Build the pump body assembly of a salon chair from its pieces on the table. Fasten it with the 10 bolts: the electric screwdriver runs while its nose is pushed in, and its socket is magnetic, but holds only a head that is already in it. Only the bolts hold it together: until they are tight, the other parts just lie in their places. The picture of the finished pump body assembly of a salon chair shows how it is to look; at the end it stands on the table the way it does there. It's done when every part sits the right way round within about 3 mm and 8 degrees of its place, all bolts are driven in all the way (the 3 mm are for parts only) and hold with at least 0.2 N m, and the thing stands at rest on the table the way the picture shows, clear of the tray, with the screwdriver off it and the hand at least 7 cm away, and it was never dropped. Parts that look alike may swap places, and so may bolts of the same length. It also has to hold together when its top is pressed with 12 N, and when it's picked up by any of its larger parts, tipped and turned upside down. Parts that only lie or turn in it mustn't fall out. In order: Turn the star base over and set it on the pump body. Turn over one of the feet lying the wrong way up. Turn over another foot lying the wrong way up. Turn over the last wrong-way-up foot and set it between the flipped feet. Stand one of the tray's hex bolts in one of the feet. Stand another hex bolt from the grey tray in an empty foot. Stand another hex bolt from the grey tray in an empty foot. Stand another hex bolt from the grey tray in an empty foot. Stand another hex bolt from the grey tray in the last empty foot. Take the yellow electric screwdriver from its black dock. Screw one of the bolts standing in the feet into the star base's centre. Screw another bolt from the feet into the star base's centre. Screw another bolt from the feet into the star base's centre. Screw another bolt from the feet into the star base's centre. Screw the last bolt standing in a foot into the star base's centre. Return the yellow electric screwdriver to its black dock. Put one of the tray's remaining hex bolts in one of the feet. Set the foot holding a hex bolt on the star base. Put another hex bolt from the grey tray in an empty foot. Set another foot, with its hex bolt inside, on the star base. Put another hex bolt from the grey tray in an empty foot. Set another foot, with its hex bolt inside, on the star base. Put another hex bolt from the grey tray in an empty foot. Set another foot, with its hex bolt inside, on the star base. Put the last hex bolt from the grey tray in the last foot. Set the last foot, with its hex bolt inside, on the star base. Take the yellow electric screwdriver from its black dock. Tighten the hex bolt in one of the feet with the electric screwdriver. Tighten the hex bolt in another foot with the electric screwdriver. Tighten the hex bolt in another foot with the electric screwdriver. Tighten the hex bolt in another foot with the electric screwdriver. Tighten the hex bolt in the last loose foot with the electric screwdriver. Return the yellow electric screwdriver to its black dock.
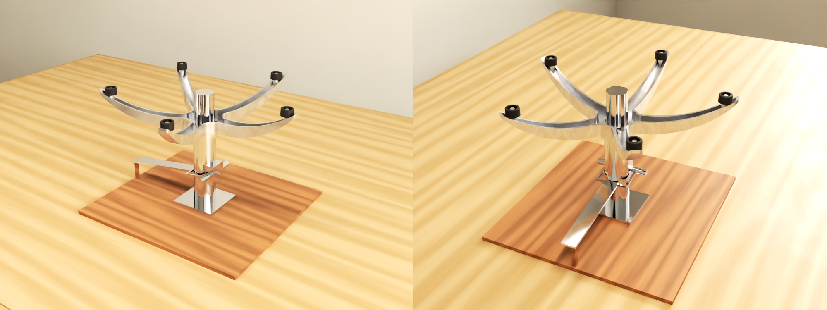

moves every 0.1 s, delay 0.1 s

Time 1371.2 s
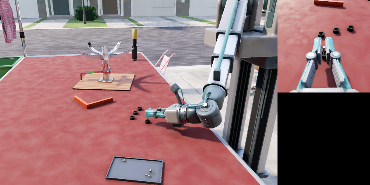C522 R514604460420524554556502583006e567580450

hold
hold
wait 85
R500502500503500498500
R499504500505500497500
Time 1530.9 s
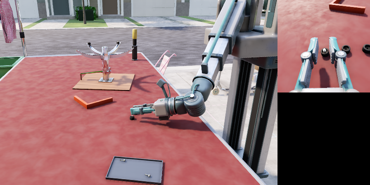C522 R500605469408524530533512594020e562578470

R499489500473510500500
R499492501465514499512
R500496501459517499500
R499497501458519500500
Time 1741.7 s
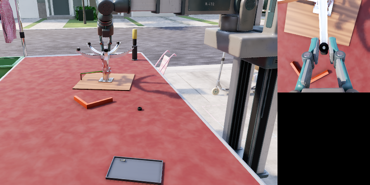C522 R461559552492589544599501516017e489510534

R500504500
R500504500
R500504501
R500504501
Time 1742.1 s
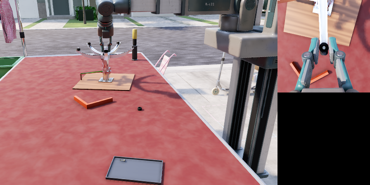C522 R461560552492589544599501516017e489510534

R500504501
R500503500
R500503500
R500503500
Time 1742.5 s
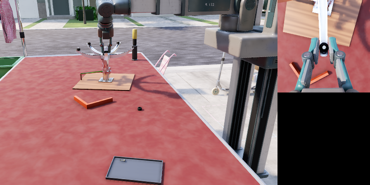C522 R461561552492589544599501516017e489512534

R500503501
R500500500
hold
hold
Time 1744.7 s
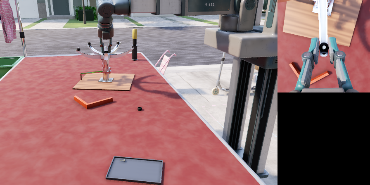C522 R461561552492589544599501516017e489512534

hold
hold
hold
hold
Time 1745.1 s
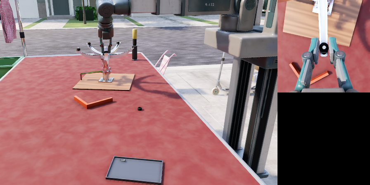C522 R461561552492589544599501516017e489512534

hold
hold
hold
hold
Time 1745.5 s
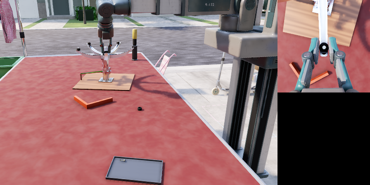C522 R461561552492589544599501516017e489512534

hold
hold
hold
hold
hold
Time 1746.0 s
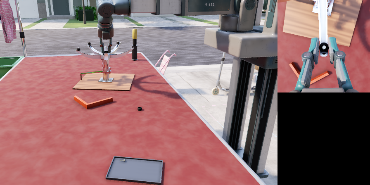C522 R461561552492589544599501516017e489512534

hold
hold
hold
hold
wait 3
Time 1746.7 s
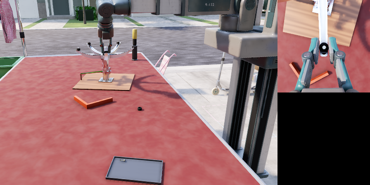C522 R461561552492589544599501516017e489512534

hold
hold
hold
hold
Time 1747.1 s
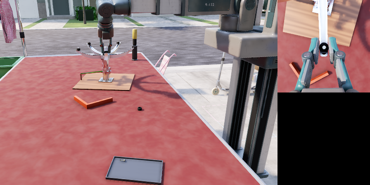C522 R461561552492589544599501516017e489512534

hold
hold
hold
hold
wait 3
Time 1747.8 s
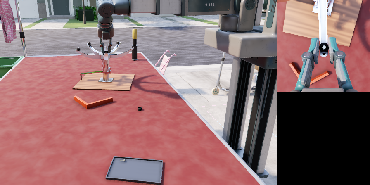C522 R461561552492589544599501516017e489512534

hold
hold
hold
hold
hold
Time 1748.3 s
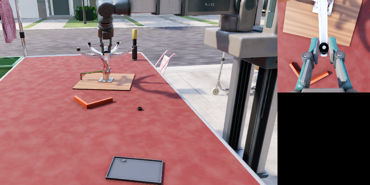C522 R461561552492589544599501516017e489512534

hold
hold
hold
hold
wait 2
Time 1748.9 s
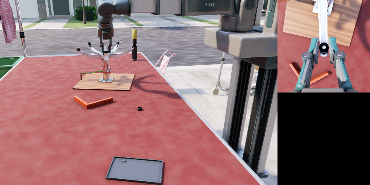C522 R461561552492589544599501516017e489512534

R500500501500500500515
R500500501500500500508
hold
hold
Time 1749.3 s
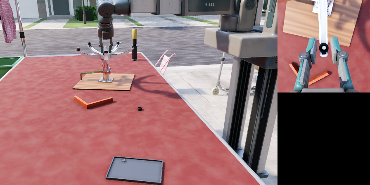C522 R461561552492589544599501516026e489512534

hold
R500497499
R500494499
R500488498
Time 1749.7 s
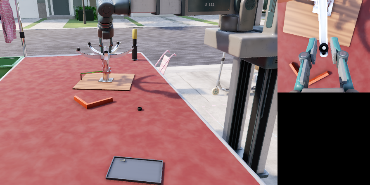C522 R461561552492589544599501516026e489511534

R501485497
R501487497
hold
hold
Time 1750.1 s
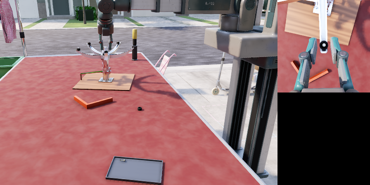C522 R462557551492589544599501516026e489508533

hold
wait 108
R500500499500500500474
R502499492
R504499482
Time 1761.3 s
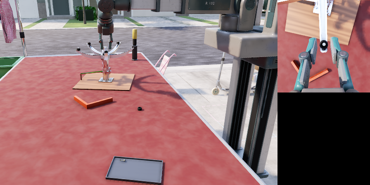C522 R462556551492589544599501516025e489507533

R507503468499501500500
R509509455497501500500
R511516444496502500500
R512520436495502500500
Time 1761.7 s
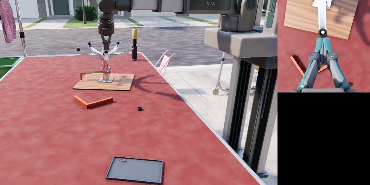C522 R464558541492590543599502515000e491509523

R513522432495503500500
R513522431494504500500
R513522430493504500500
R513523430493504501500
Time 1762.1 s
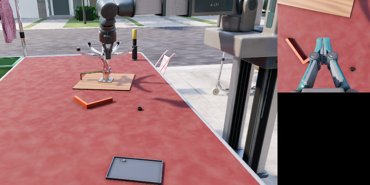C522 R468564522493592539599502512000e493512511

R513523430492504500500
R513523431492504500500
R513523432492504500500
R513523432491504500500
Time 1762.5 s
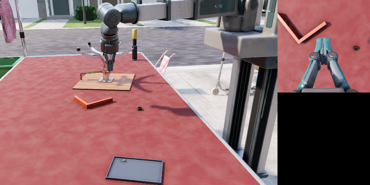C522 R473572498495595531600503507000e496518491

R514524432491505500500
R514524432491505500500
R514523432491505500500
R513521432492505500500
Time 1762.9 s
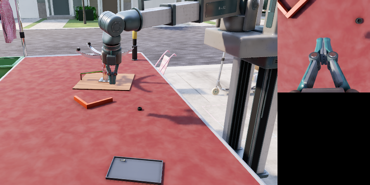C522 R477578479496597524600504502000e498523480

R513521432492505499500
R513522431492505499500
R514522431492505499500
R514522431492506500500
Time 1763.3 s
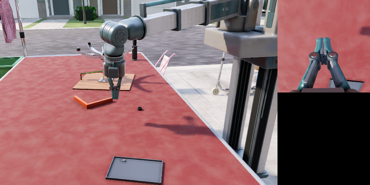C522 R482586455498599515600503496000e501529461

R514522431492505500500
R513523431493505500500
R512523432494504500500
R512523433494504499500
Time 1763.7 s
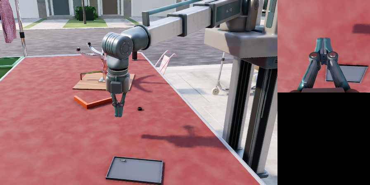C522 R486592436498600508599503490000e503534449

R511522437495504499500
R510521442496503499500
R509520450497502500500
R508519458497502500500
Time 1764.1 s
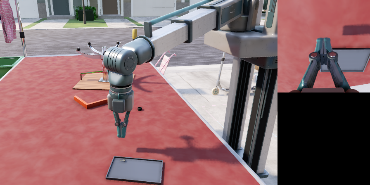C522 R490600413499600502599501486000e506542429

R506518469
R504516480
R501512490
hold
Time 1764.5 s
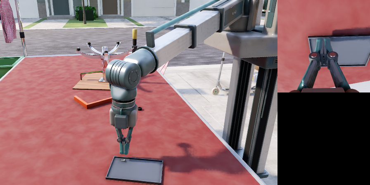C522 R492605404499600501599501484000e507545423

hold
hold
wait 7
R500501500
R500502500
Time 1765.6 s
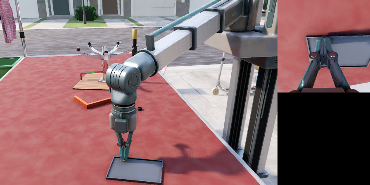C522 R492607403499600500599501484000e507547422

hold
R500502500
R500502500
R500503500
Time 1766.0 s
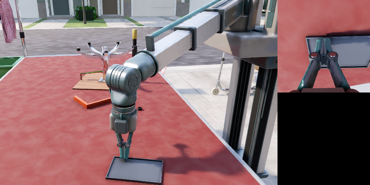C522 R492607403499600500599501484000e507547422

R500503500
R500503500
hold
hold
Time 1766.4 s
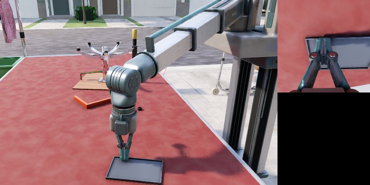C522 R492608403499600500599501484000e507548422

R500500500
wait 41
R500500498
R500501495
R499501493
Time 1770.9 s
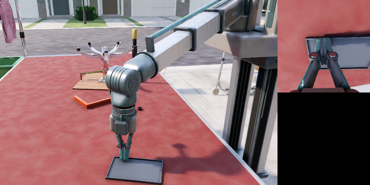C522 R492608403499600500599501484000e507548422

R499502492
R499502491
R499501491
R499501492
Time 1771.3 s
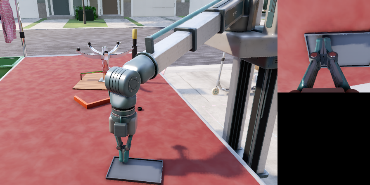C522 R492608400499600500599501484000e506548420

hold
hold
hold
hold
hold
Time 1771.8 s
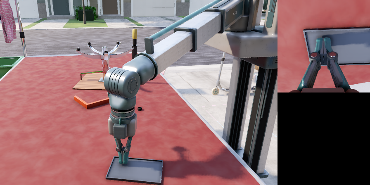C522 R491608399499600500599501484000e506548418

hold
hold
hold
hold
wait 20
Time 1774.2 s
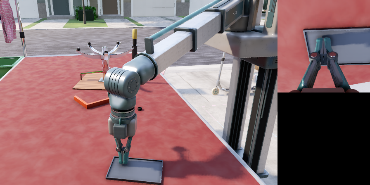C522 R491608399499600500599501484000e506548418

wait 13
R500500500
R500499500
R500498500
hold
hold
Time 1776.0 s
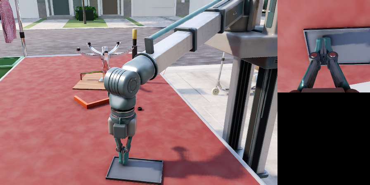C522 R491608399499600500599501484000e506548418

hold
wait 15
R500499500
R500497500
R501493500
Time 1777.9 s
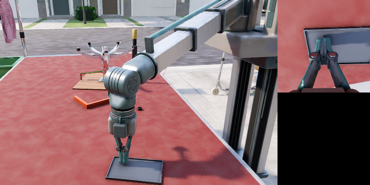C522 R491608399499600500599501484000e506548418

R502485501
R504476502500500500540
R511468506500500500540
R519463510500500500540
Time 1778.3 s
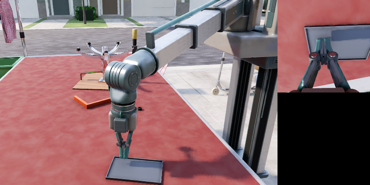C522 R493602399499600500599501484009e507542419

R525464513500500500540
R526469514500500500540
R522479512500500500540
R516489509500500500540
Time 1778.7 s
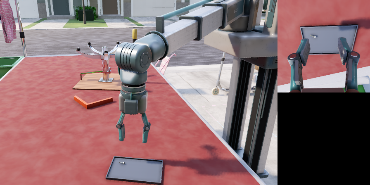C522 R499592403499600500599501484060e513535422

R510497505500500500529
hold
hold
R500500500
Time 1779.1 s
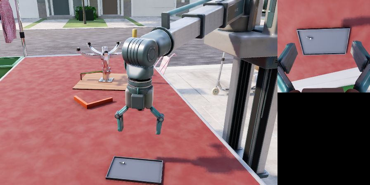C522 R503590405499600500599501484096e517532425

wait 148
R499499499500503500460
R496498497500509500460
R493499495500518500460
R492503493500529500460
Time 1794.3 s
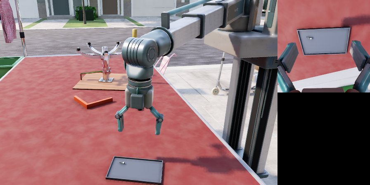C522 R502590405499600500598501481088e517532424

R491508493500537500460
R492511493500542500460
R492511493499544500500
R493511494499545501500
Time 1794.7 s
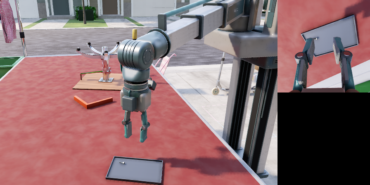C522 R499592402499600500582501443021e514534421

R494510495500545501500
R494510495500545501500
R495510494500545500500
R495511494499545500500
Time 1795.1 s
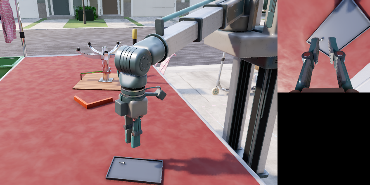C522 R498595400499600500551501414018e512536420

R495511495499545500500
R494511495499545501500
R493512495500545501500
R493515495500544501500
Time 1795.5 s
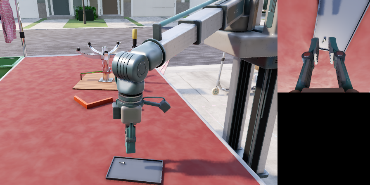C522 R496598398499600500504500400018e511539418

R493518495500540500500
R495519496500530500500
R496517497500519500500
R498511498
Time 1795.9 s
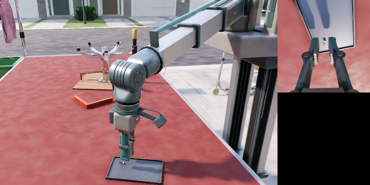C522 R494604397499600501460500408018e509544416

hold
hold
hold
hold
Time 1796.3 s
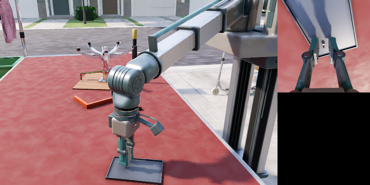C522 R493606396499600501453500412018e508547415

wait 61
R500500500500500500492
R500501500
R500503501
R500505501
R500507500
